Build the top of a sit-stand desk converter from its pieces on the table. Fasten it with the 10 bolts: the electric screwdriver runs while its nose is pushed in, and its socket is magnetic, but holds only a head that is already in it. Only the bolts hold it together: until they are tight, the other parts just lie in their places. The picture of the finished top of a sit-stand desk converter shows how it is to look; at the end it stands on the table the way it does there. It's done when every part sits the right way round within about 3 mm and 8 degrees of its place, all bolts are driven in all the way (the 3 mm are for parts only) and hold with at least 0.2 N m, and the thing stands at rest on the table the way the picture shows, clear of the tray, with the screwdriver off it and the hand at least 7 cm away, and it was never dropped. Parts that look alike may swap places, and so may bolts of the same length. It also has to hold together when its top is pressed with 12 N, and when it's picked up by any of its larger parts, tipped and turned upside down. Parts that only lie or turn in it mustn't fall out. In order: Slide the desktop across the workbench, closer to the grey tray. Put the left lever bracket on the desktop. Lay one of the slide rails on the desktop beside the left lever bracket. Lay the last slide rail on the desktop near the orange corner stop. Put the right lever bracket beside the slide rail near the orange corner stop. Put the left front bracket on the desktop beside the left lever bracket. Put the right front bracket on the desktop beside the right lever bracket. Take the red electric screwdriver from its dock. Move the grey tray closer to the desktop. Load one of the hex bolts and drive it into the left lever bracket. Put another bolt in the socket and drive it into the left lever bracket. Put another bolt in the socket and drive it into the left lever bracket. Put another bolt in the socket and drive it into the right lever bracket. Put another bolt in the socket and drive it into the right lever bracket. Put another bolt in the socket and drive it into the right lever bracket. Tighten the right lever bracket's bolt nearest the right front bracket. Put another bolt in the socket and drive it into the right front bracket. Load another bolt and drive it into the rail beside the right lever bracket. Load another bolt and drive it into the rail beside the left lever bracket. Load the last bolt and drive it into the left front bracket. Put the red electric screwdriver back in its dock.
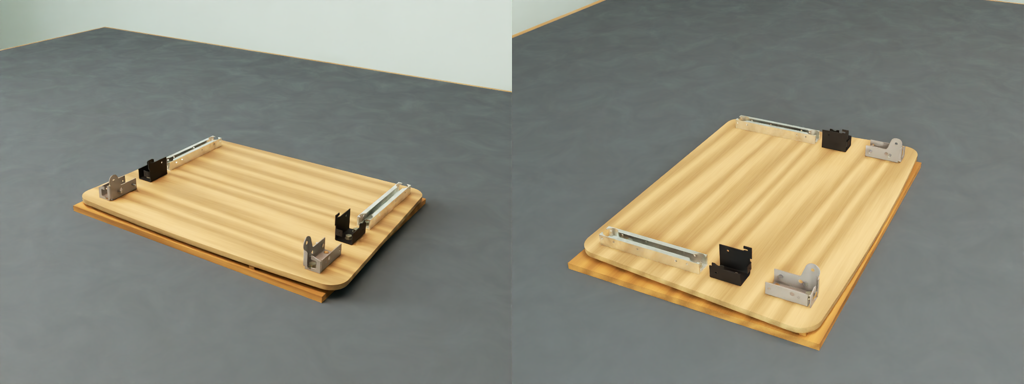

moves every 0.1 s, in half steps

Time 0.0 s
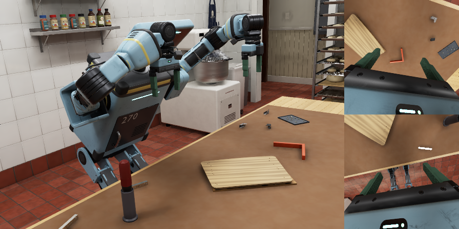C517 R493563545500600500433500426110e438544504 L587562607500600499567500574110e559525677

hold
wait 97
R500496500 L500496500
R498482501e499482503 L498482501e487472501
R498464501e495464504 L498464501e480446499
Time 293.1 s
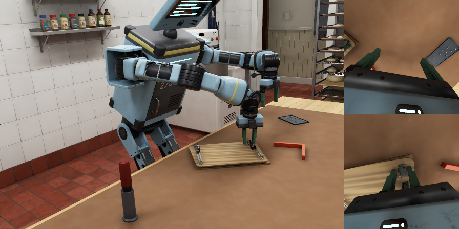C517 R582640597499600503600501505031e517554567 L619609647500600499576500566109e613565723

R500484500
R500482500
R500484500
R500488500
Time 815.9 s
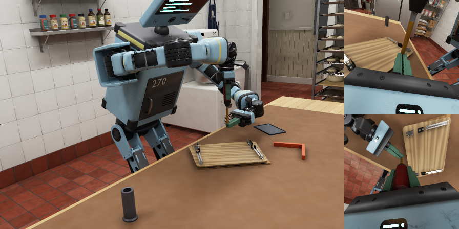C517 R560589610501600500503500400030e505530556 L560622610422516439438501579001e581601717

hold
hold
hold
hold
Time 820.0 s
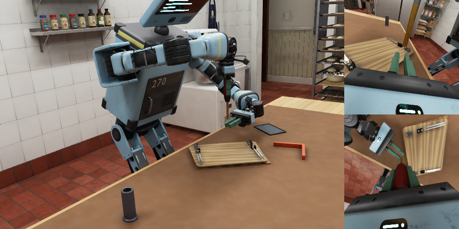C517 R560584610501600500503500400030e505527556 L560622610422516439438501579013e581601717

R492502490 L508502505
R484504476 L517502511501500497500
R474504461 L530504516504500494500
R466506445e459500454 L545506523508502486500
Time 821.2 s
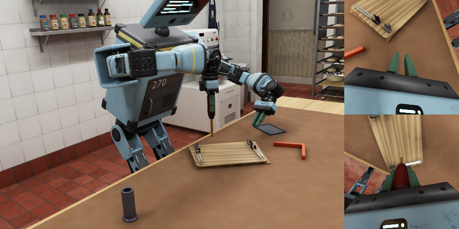C517 R537592575501600501503501400030e471533529 L596629626445571457448511585017e595583719

R452516426 L588516535525510454500
R454518430 L589518536526510456500
R460516436e436508484 L589512536528512457500
R467520448 L586512533528512457500
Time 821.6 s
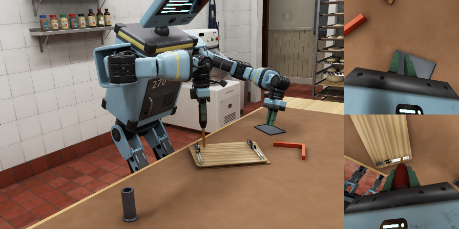C517 R526596558501600501503501400030e455536524 L618633635474594480460509591014e599577715

R479520467 L580514529526512462505
R486518482 L568514525524510467500e511484479
R493512494 L548514520519506476500
R498504501 L530512512511504485497
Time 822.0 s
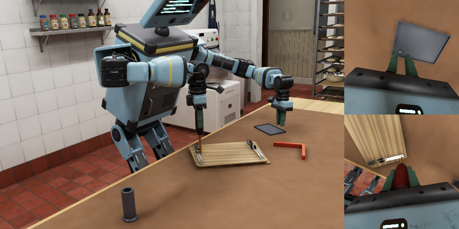C517 R522601553501600501503501400030e451538523 L633636640497600498468501595019e601574711

L515510505
L504506500
L500504500499500498500
hold
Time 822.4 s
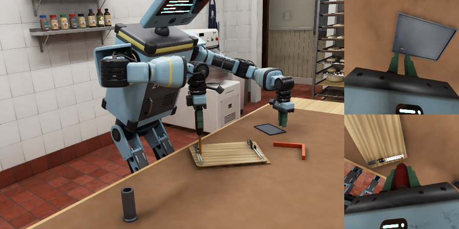C517 R522601553501600501503501400030e451538523 L635637641500600500469500595016e601574710

hold
R500500500
hold
hold
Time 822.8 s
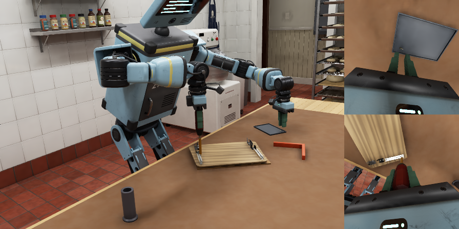C517 R522601553501600501503501400030e451538523 L635637641501600500469500595016e601574710

hold
hold
hold
hold
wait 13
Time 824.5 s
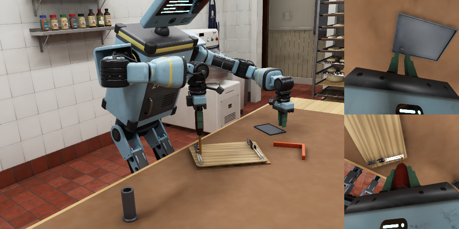C517 R522601553501600501503501400030e451538523 L635637641501600500469500595016e601574710

hold
hold
hold
hold
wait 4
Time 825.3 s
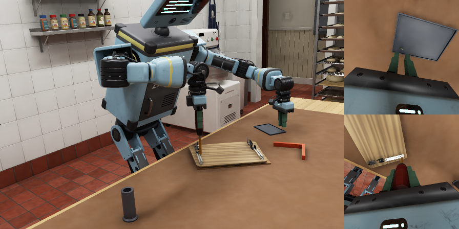C517 R522601553501600501503501400030e451538523 L635637641501600500469500595016e601574710

hold
hold
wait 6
L500502500500500500496
L499504498
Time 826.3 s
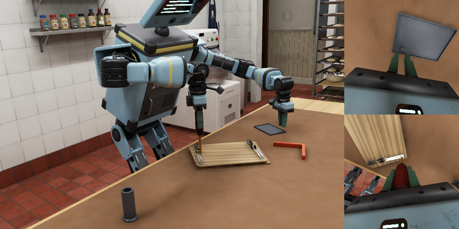C517 R522601553501600501503501400030e451538523 L635638641501600500469500595014e601574710

L501508497500500500493
L503510497
L503510497500500500495
L503508497
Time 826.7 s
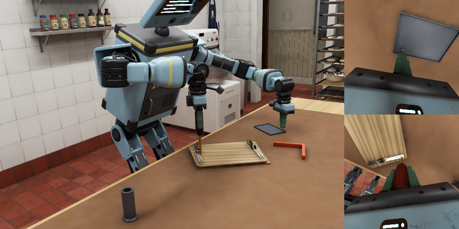C517 R522601553501600501503501400030e451538523 L635639640501600500469500595000e601575709

L501506497
hold
hold
hold
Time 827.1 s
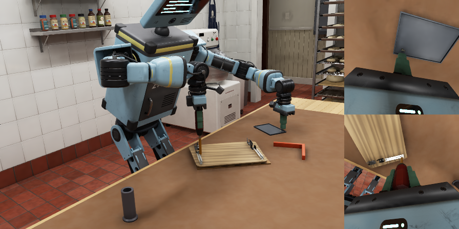C517 R522601553501600501503501400030e451538523 L636640640501600500469500595000e601575708

hold
hold
L500504500
L500506500
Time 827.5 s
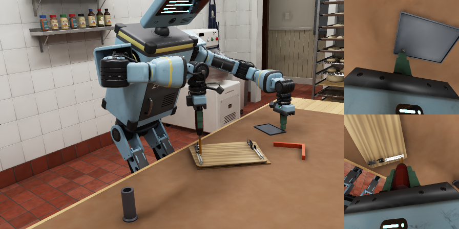C517 R522601553501600501503501400030e451538523 L636641640501600500469500595000e601575708

L500508500
L502508499
L500508500
L500508500
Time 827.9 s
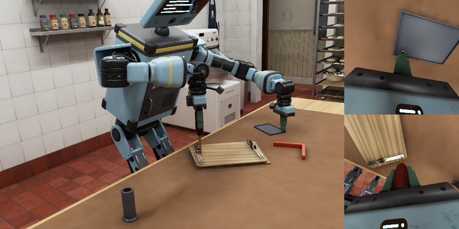C517 R522601553501600501503501400030e451538523 L636642640501600500469500595000e600576708

L500500500
hold
hold
hold
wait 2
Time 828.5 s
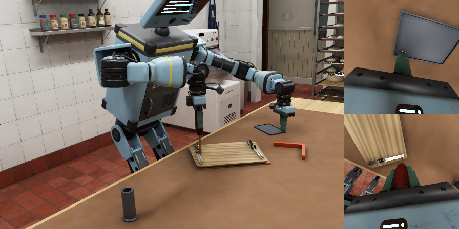C517 R522601553501600501503501400030e451538523 L636642640501600500469500595000e600576708

hold
hold
L500498500
L496498500
L491498499
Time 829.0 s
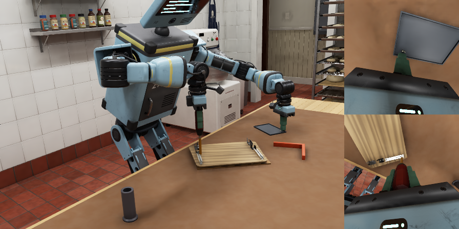C517 R522601553501600501503501400030e451538523 L635642640501600500469500595000e600576708

L489500498
L490500495
L490500495
L490500497
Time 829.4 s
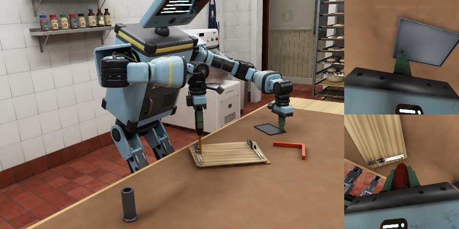C517 R522601553501600501503501400030e451538523 L633642639501600500469500595000e600576708

L490500497
L490500497
L490500497
L490500497
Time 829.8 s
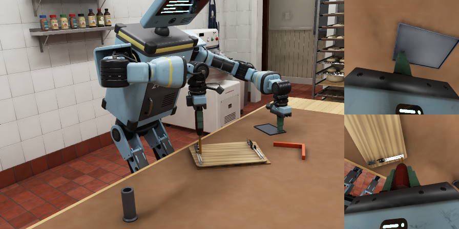C517 R522601553501600501503501400030e451538523 L631642638501600500469500595000e600577708

L490500497
L490500497
L493500498
L497500499
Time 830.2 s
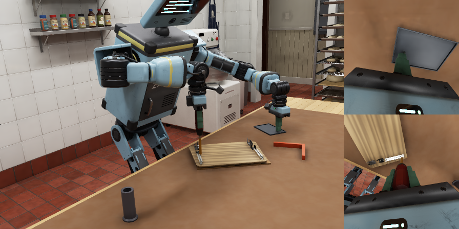C517 R522601553501600501503501400030e451538523 L629642638501600500469500595000e600577709

hold
hold
hold
L500498500
L500494500500500500514
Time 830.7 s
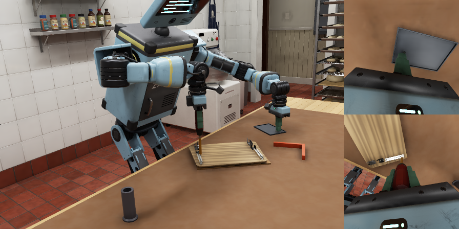C517 R522601553501600501503501400030e451538523 L629642638501600500469500595000e600577709

L503488501500500500506
L503484503500500500503
L503482503
L503484501500500500505
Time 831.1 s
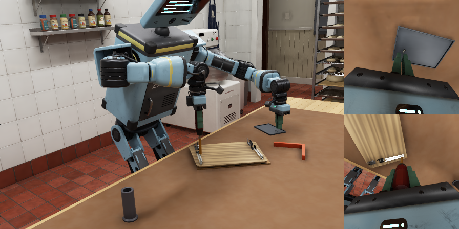C517 R522601553501600501503501400030e451538523 L630639638501600500469500595005e600576709

L502486499
L500490500
hold
hold
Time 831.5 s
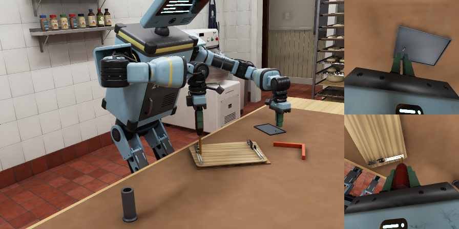C517 R522601553501600501503501400030e451538523 L630636638501600500469500595008e601575709

hold
hold
hold
hold
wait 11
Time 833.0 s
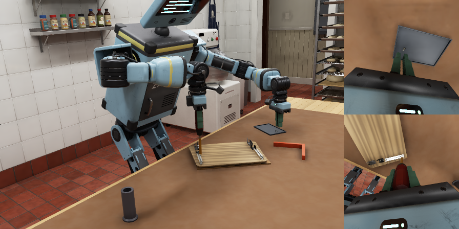C517 R522601553501600501503501400030e451538523 L630636638501600500469500595008e601575709

hold
hold
hold
hold
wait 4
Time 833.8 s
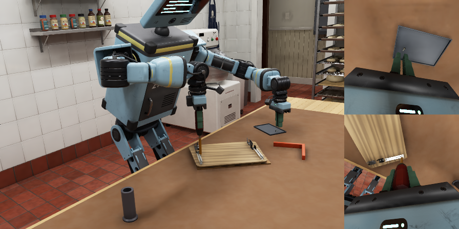C517 R522601553501600501503501400030e451538523 L630636638501600500469500595008e601575709

hold
hold
hold
hold
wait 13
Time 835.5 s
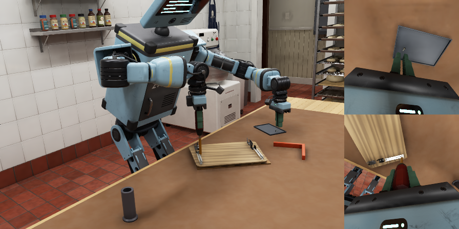C517 R522601553501600501503501400030e451538523 L630636638501600500469500595008e601575709

hold
hold
hold
hold
hold
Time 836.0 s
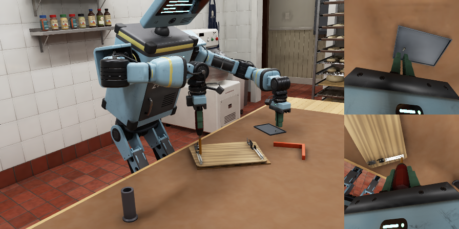C517 R522601553501600501503501400030e451538523 L630636638501600500469500595008e601575709

hold
hold
hold
hold
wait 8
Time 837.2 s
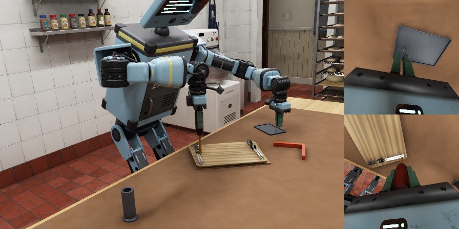C517 R522601553501600501503501400030e451538523 L630636638501600500469500595008e601575709

hold
hold
hold
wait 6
L500500500500502500500
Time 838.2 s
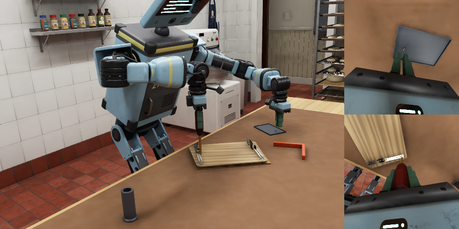C517 R522601553501600501503501400030e451538523 L630636638501600500469500595008e601575709

R500502500 L500504500500512500500
R499506498 L500508500500520500500
R501510497 L500510500500522500500
R501508497 L498510501500524500500
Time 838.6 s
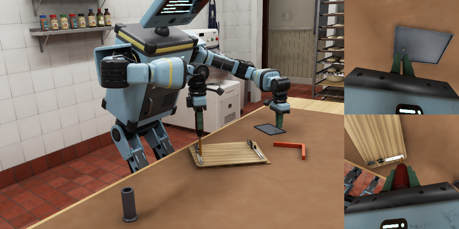C517 R522602553501600501503501400030e451539523 L630638638501600500479500598008e601575709

R502508499 L498510501500524500500
R500508500 L500510500500522500500
R500508500 L500510500500516500500
R500508500 L498510501500512500500
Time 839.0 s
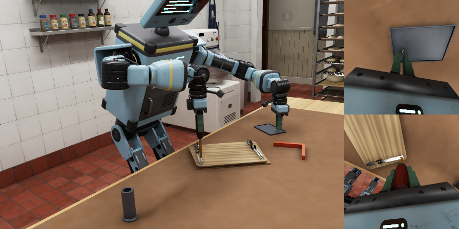C517 R523604552501600501503501400030e451540523 L630640638501600500497500600008e600576709

R500508500 L499510503
R499508503 L501510502
R501508502 L500508500
R500508500 L498508501
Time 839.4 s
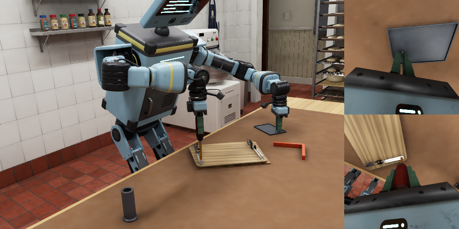C517 R523606553501600501503501400030e451541523 L630642638501600500500500600008e600576709

R500508500
R500510500 L500502500
R500510500
R500508500
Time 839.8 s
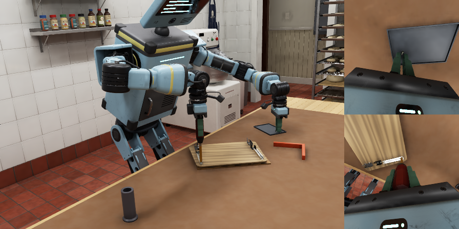C517 R523609552500600501503501400030e451542523 L629643638501600500500500600008e600577709

R502508499
R500506500
R500498500
hold
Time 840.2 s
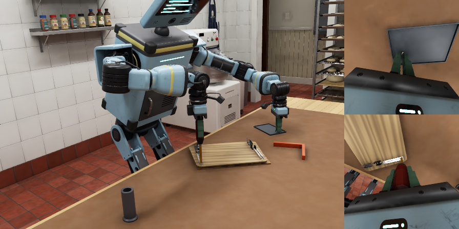C517 R523610552500600501503501400030e451543523 L629643638501600500500500600008e600577709

hold
hold
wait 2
R503498501 L500500500500500500503
L500500500500500500503
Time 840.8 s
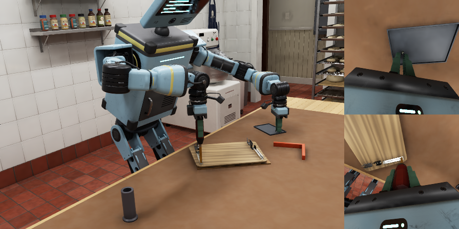C517 R523610552500600501503501400030e452543523 L629643638501600500500500600009e600577709

L500500500500500500496
hold
hold
L500502500
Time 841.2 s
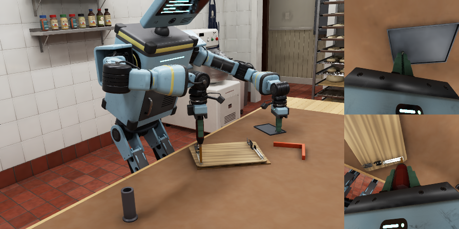C517 R523610552500600501503501400030e452543523 L629643638501600500500500600003e600577709

L498502501
R500498500 L494502500
L492500501
L494502502
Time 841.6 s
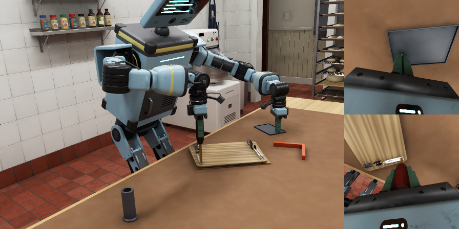C517 R523610552500600501503501400030e452543523 L628643638501600500500500600003e600577709

L500504500500500500495
hold
hold
hold
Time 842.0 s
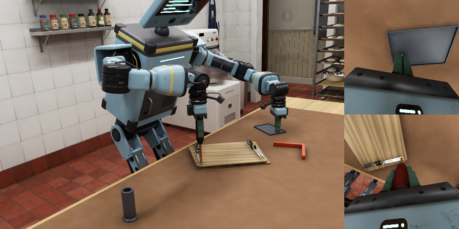C517 R523610552501600501503501400030e452543523 L628643638501600500500500600002e600577709

hold
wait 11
L501500502
R501500502 L501492502
R501502502 L497480499
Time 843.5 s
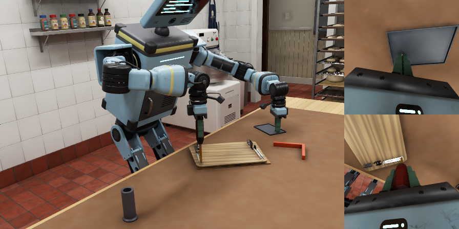C517 R523610552500600501503501400030e452543523 L628643639501600500500500600002e600577710

R500506500 L493468494499498503500
R500508500 L480466486498498505500
R500510500 L465470477497496510500
L445478463497492514500
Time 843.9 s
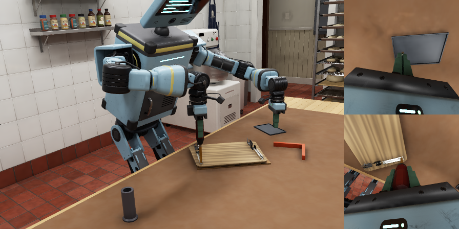C517 R523610552500600500503500400030e452543523 L624636636497600498498502600002e600575709

R500508500 L429488454496490519500
R500508500 L420492449495490521500
L419490445495490521500e497514469
R500508500 L416488444495488521500
